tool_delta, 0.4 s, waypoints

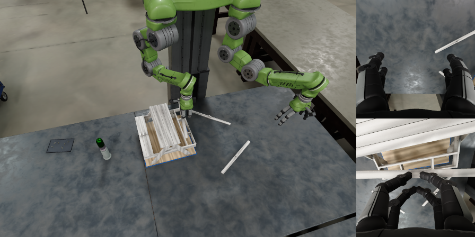R 47 944 777, 0 100 -1, -13 1 99, 13, tips 19 -14 146, 18 15 145, -18 7 146, -18 -4 146. L 605 874 701, 0 100 0, -97 0 -26, 126, tips 18 74 147, 18 -74 147, -18 -74 147, -18 74 147. Base. Camera 1909, 0 78 62, 100 0 0

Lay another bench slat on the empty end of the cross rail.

R500505556499500483487t500510496i500485494m500485492r500517491 L501500500500500500500 B500500500
